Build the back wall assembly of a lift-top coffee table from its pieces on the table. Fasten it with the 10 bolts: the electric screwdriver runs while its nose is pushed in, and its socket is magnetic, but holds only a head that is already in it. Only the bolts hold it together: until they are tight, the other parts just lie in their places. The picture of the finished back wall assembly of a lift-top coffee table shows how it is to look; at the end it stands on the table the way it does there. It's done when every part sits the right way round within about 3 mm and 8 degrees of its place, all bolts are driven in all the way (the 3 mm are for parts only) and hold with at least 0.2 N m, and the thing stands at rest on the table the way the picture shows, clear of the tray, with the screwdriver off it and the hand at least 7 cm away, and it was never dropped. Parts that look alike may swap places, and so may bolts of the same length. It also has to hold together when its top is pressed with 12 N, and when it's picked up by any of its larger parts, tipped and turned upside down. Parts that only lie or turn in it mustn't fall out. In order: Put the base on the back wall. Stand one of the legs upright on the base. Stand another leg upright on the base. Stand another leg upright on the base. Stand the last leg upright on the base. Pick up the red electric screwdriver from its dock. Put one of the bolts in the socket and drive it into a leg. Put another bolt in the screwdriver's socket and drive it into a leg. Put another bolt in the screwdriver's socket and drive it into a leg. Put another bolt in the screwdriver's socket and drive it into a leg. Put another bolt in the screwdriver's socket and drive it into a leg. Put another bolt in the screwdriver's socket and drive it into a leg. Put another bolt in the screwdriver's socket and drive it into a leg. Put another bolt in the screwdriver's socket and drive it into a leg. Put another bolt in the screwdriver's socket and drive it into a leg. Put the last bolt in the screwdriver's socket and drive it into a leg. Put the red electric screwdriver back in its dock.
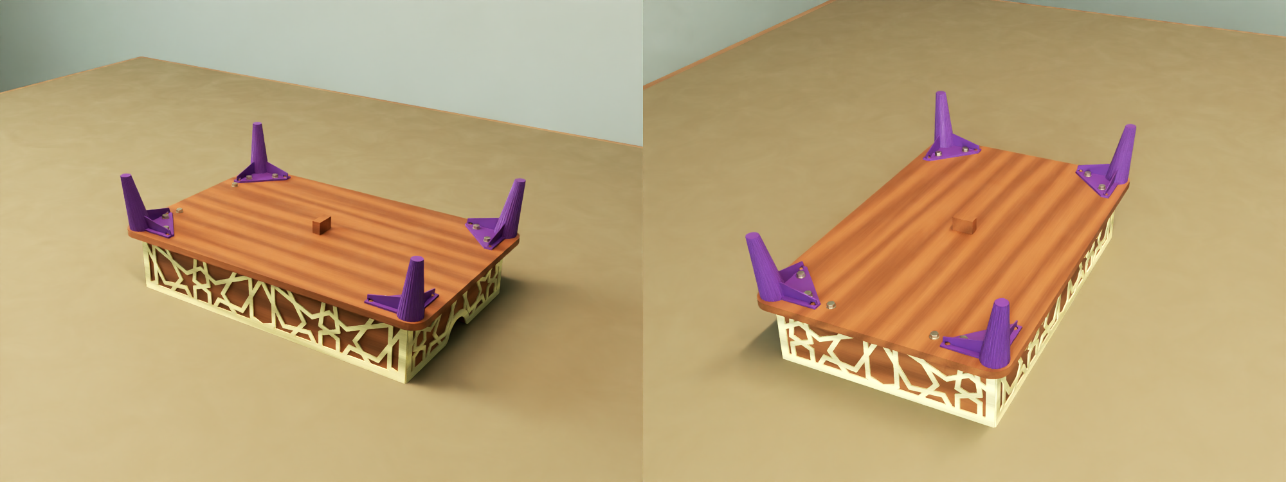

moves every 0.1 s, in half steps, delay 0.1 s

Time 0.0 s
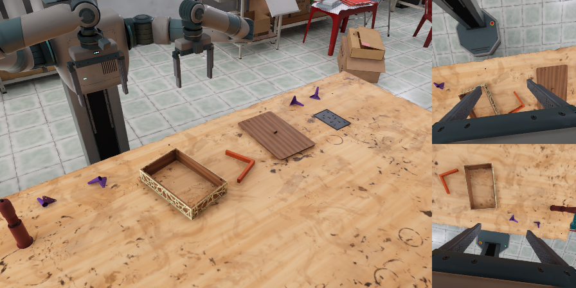C538 R412642489500600500417500445128e333594463 L479662555499600500583500556128e526633614

R497498500 L497498500
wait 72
L503500502500498500496
L518508503500490500500e502494524
L538518504500480500493e504486546
L562530505500470500500e505480572
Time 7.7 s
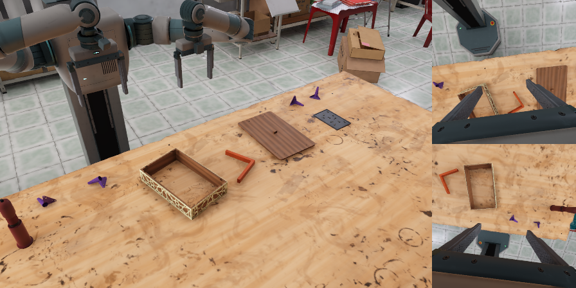C538 R412642489500600500417500445128e333594463 L480663555499600500582500557117e526633615

L581540507500462500492e503478584
L594550510498456499500e501482587
L598552510498452499493
L601552510498450499500
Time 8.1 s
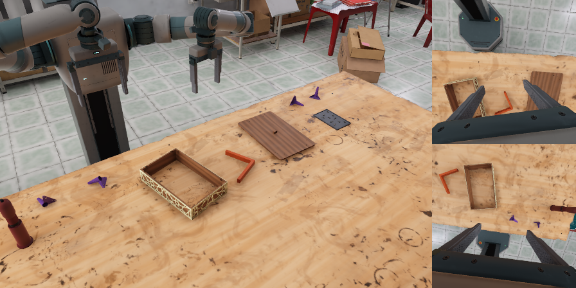C538 R412642489500600500417500445128e333594463 L492669556499600500569500572102e527629626

L603554511498450499492
L603552511500450497500
L603550511500450497493
L601550510500450497500
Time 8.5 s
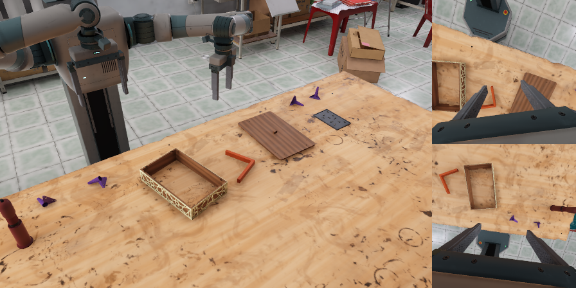C538 R412642489500600500417500445128e333593463 L508678557499600500548501588087e526632636

L602552508501448498492e498514526
Re502508501 L601552507500450497500
L601552507500450497493e499512514
L604552510500450497500
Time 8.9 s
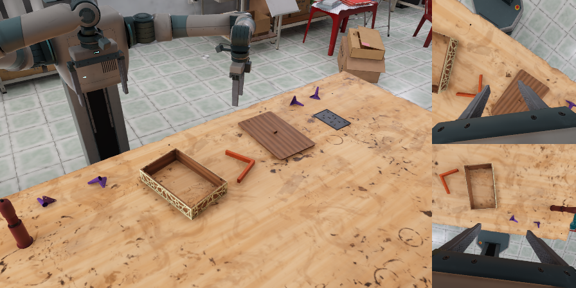C538 R412642489500600500417500445128e333593463 L524686558499600500523500597072e526634641

L607550509498450499492
L604554510498450499500
L604558510500450497493
L601558510500450497500
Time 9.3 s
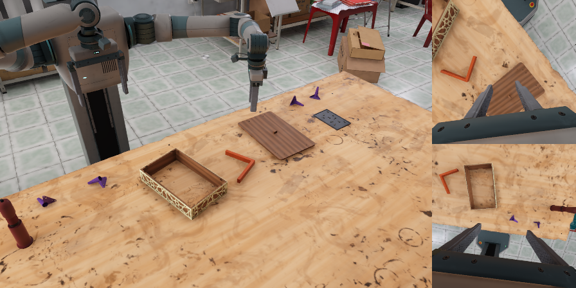C538 R412642489500600500417500445128e333593463 L540694559499600500497500600057e526637643

L601556510500450497492
L598556510500450497500
L591556510500452497495
L575562508500454497500
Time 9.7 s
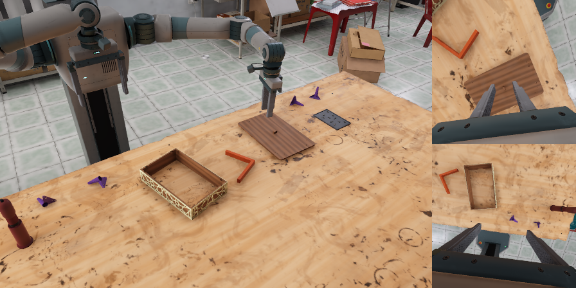C538 R412642489500600500417500445128e333593463 L555703561499600500471500596044e526640641

L555564504500460497496
L532564502498466499500
L516556499500474500500
L506538502500482500500
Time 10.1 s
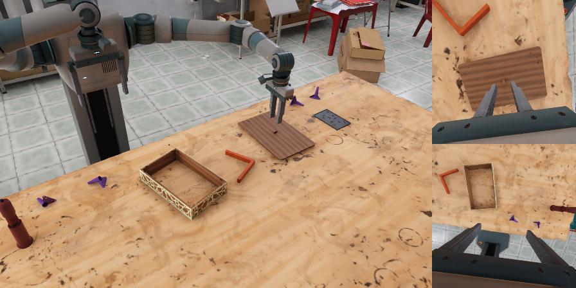C538 R412642489500600500417500445128e333593463 L564713562499600500451500587040e526643638

hold
hold
hold
hold
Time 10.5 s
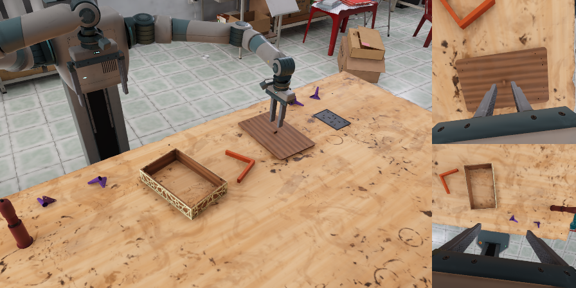C538 R412642489500600500417500445128e333593463 L565717562499600500446500584040e526645638

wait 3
L497496500
hold
hold
L497504500500500497491
L500524503
L502544504500500497497
L504552505
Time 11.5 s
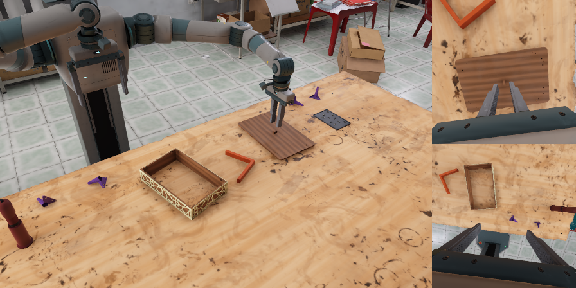C538 R412642489500600500417500445128e333593463 L565718562500600500446500584031e526645638

L503552502
L500548503
L499540502
hold
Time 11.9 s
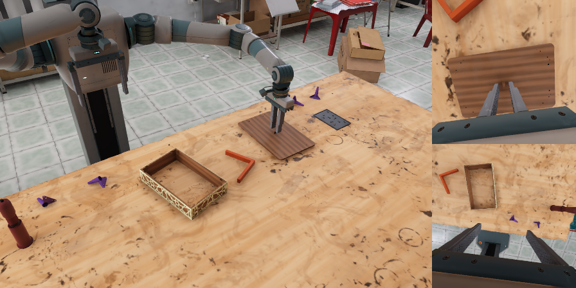C538 R412642489500600500417500445128e333593463 L566726562500600500446500584028e526648638

L497512500
hold
hold
hold
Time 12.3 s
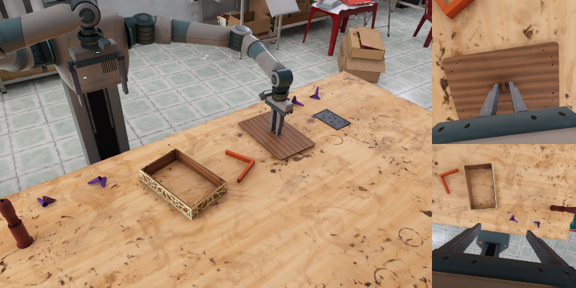C538 R412642489500600500417500445128e333593463 L566730562500600500446500584028e525649637

hold
L497498500500502500472
hold
hold
L499498502500500500500
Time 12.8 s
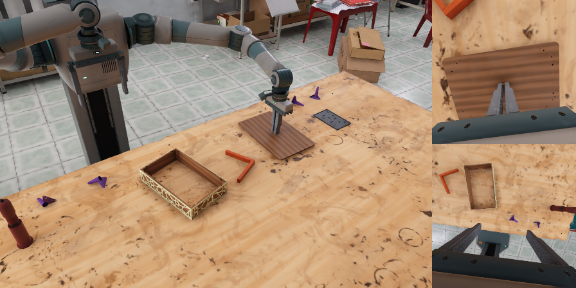C538 R412642489500600500417500445128e333593463 L566730562500600500447500585007e525650637

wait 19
L499492502
L499468502
L494442498
L475414480501498498500
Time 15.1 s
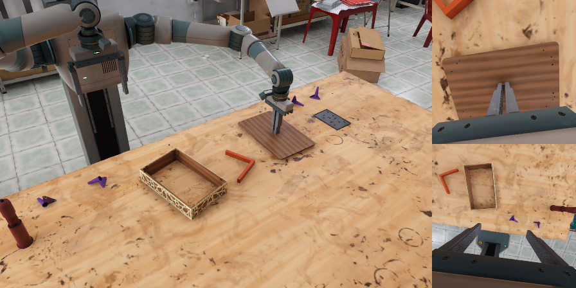C538 R412642489499600500417500445128e333593463 L566728563500600500447500585007e525649638

L451406459502496497500
L425422440504494495500
L408444426505494496500
L396460419505492496500
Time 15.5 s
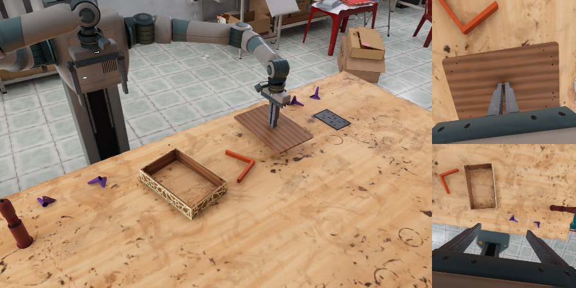C538 R412642489500600500417500445128e333593463 L559716557502600501445500584007e526646636

L391468415505492496500
L389470414505492494500e500494419
L389470414505492494500
L388472416505492494500
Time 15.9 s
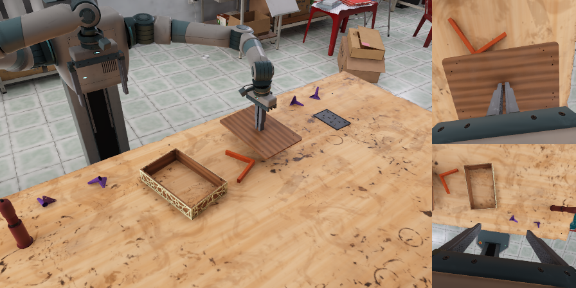C538 R412642489499600500417500445128e333593463 L543712544505600504441499581007e526645627

L387474415505492494500
L389476411505490494500
L389474409505490494500
L389474409505490494500
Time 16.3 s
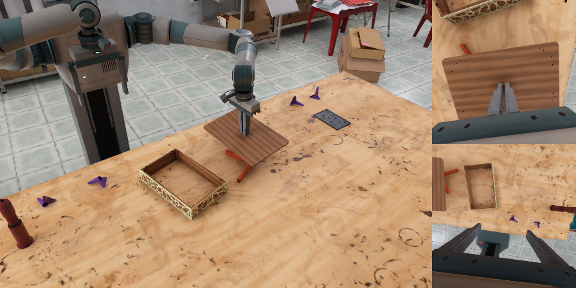C538 R412642489499600500417500445128e333593463 L527708531508599507437499578007e525645613

L388474413505492494500
L388474416505492494500e466474380
L390472417505492494500e462460379
L389472414505492494500
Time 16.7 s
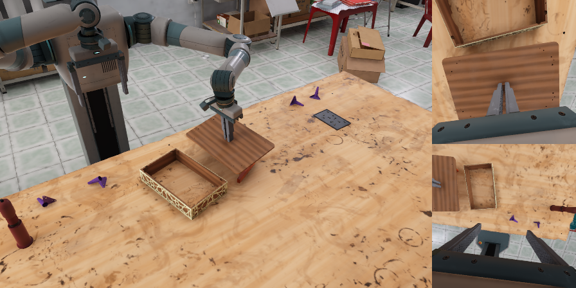C538 R412642489499600500417500445128e333593463 L511705517511599511434499575007e522644596

L389472411505492494500e444448373
L391472413505492494500
L394478415503492492500
L407498428502494494500
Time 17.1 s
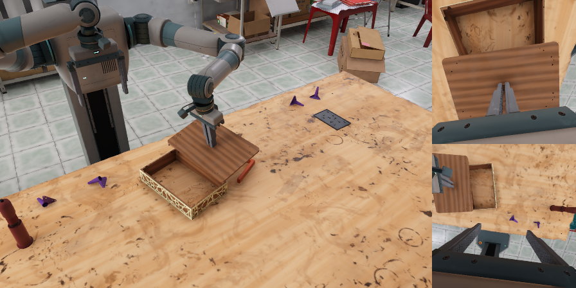C538 R412642489500600500417500445128e333593463 L494701504513598514430499572007e514636577

L424518441501494496500
L448540462
L469550481
L485542493
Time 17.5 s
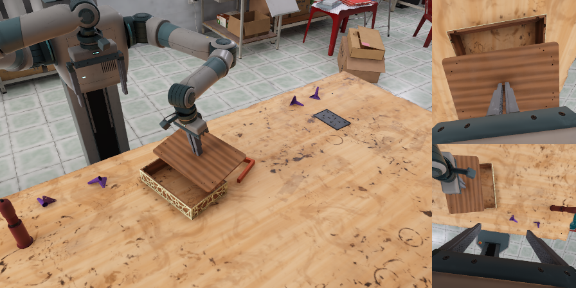C538 R411642489500600500417500445128e333593463 L483704495515598516428500569007e506636564

R499498504
hold
hold
hold
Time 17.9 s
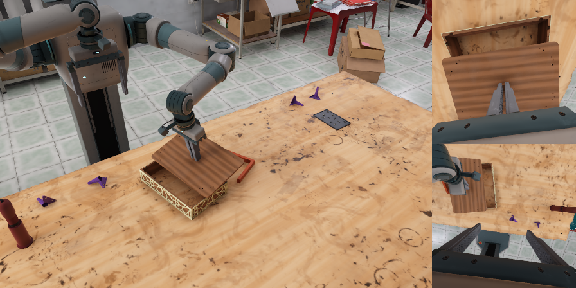C538 R411642489500600500417500445128e333593463 L482709494515598516428500569007e505639562

L500496503501500498500
hold
hold
L499496502
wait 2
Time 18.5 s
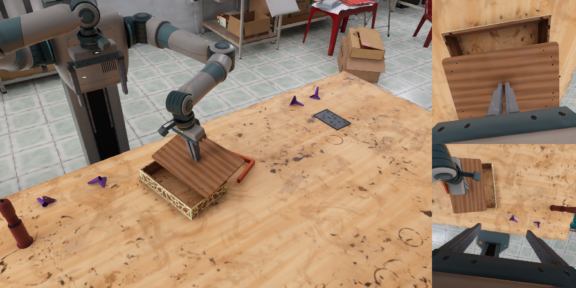C538 R411642489500600500417500445128e333593463 L482709494516597516428500569007e504639562

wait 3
L491498493
L481502482
L471504472
L465504467
L463504466
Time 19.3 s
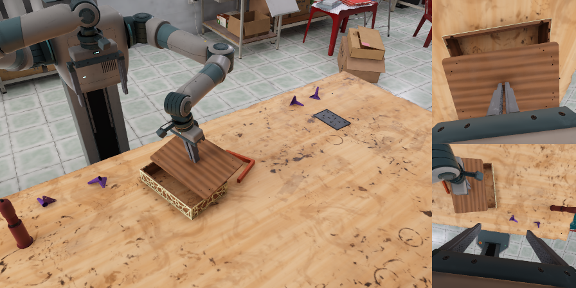C538 R411642489500600500417500445128e333593463 L480709492515597516428500569007e503640560

L463502466
L466502471
L470502474
L476502479
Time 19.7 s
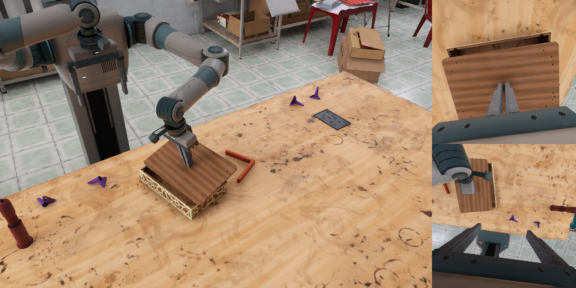C538 R411642489500600500417500445128e333593463 L475710487515597516428500569007e498640554

L479500481
L484500488
L491498493
hold
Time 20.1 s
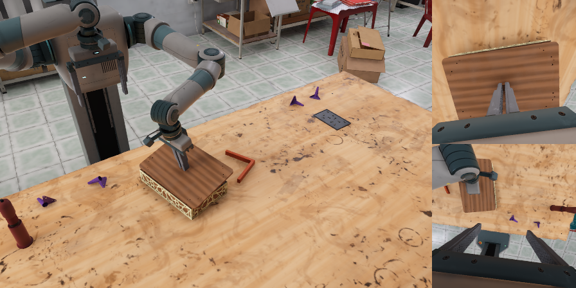C538 R411642489500600500417500445128e333593463 L472711484516597516428500569007e494641551

hold
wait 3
L497496500
L496498499
L492498497500498500500
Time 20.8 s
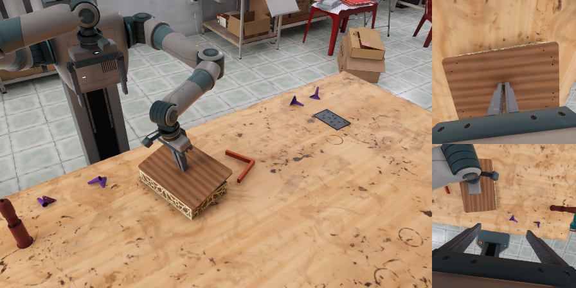C538 R411642489500600500417500445128e333593463 L471711483516597516428500569007e494641551

L491500495
L489500494
L491498493
L491498493
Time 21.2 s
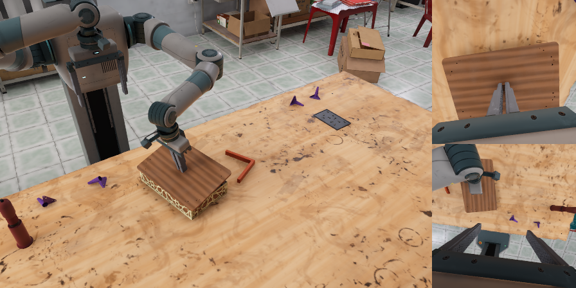C538 R411642489500600500417500445128e333593463 L470711482515597516427500569007e493641549

L491498493
L491498493
hold
hold
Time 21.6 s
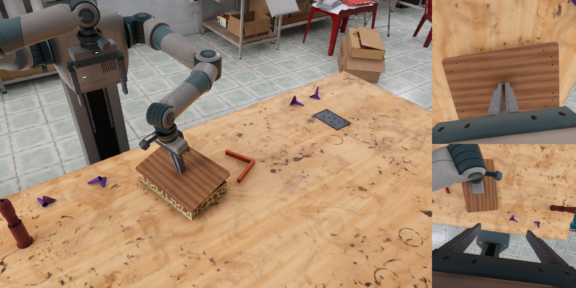C538 R411642489500600500417500445128e333593463 L469712481515597517427500569007e491641548

hold
hold
L499496502499500502500
hold
hold
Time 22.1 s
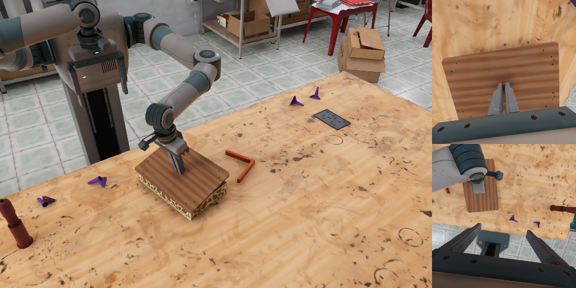C538 R411642489500600500417500445128e333593463 L468712480515597516427500569007e491641548

L499498502
L498502503498500503500
L498508503495500504500
L498514503492500507500
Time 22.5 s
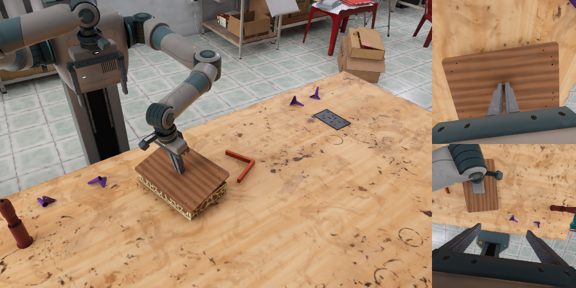C538 R411642489500600500417500445128e333593463 L468712480515598516427500569007e491641548

L499516502492502507500
L500516503491502508500
L500514503492500507500
L500514503
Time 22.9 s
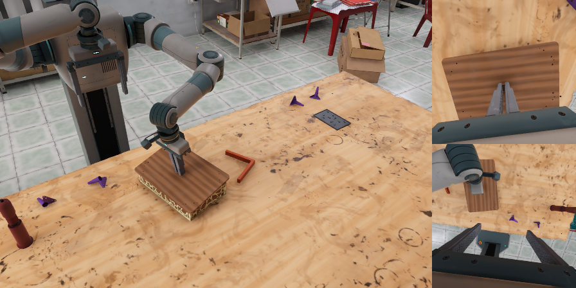C538 R411642489500600500417500445128e333593463 L468714480511599512428500569008e494643551

L500512503498500503500
L502506504
L501502506
hold
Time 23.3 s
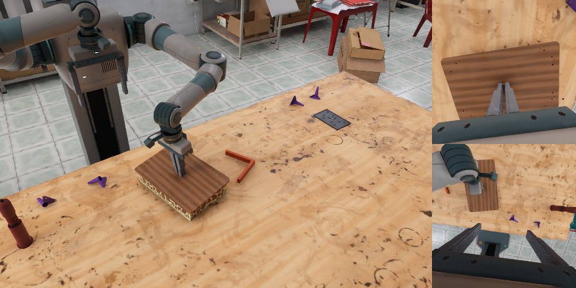C538 R411642489500600500417500445128e333593463 L469716481508599509427500569008e496645553

L501500506
L501502506
L499504504500500500500
L498504503499500502500
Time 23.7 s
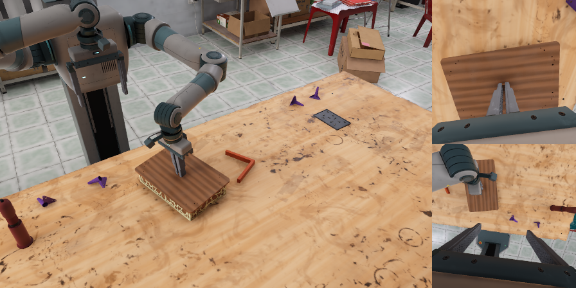C538 R411642489500600500417500445128e333593463 L469716481508599509427500569008e496645554

L498504503498500503500
L496504502498500503500
L499504502498500503500
L499502502498500503500
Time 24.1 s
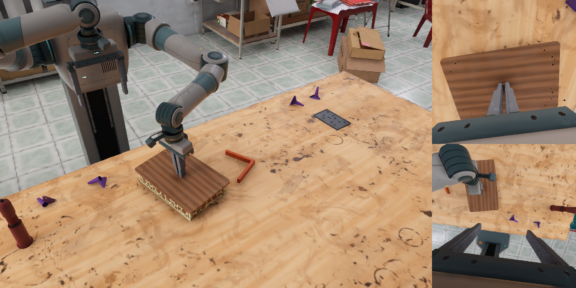C538 R412642489500600500417500445128e333593463 L469717481506600507427500569008e498646555

L502502501498500503500
L503504502498500503500
L502506504496500505500
L504508505496500505500
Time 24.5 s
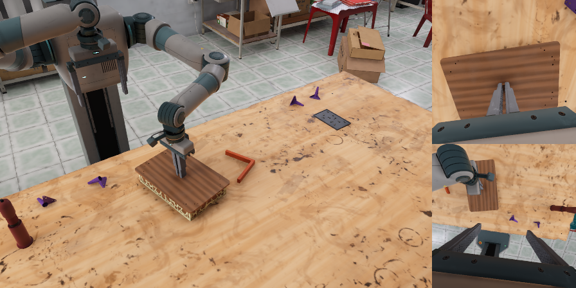C538 R411642489500600500417500445128e333593463 L469717481505600505428500569008e499646556

L502510507496500505500
L501510506494500505500
L499508507
L498508506496500505500
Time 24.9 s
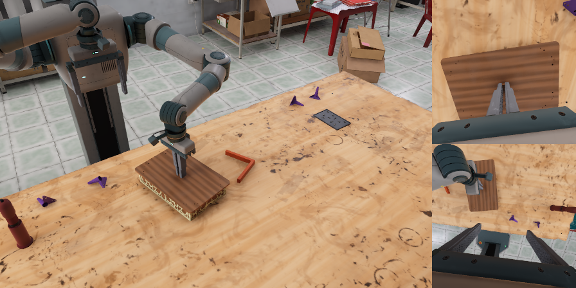C538 R411642489500600500417500445128e333593463 L469717481503600503428500569008e500647558

L499506504496500505500
L498504503
hold
L500502503
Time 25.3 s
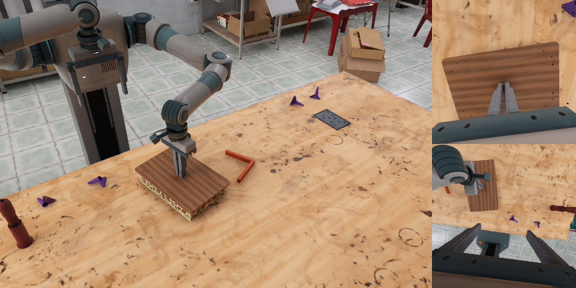C538 R411642489500600500417500445128e333593463 L469717481501600501428500569008e501647559

hold
L503502502
L504502505
hold
L504504508
L502502507
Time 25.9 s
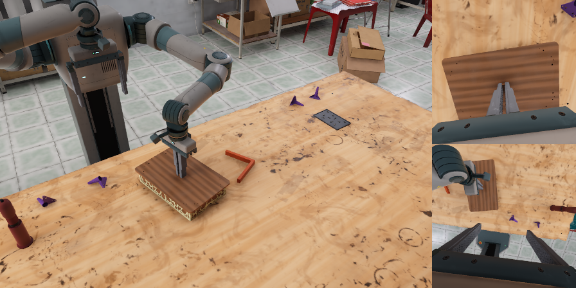C538 R411642489500600500417500445128e333593463 L469717481500600500428500569007e501648559

L499502507
L498502506
hold
L498504503
L499502502
L502502501
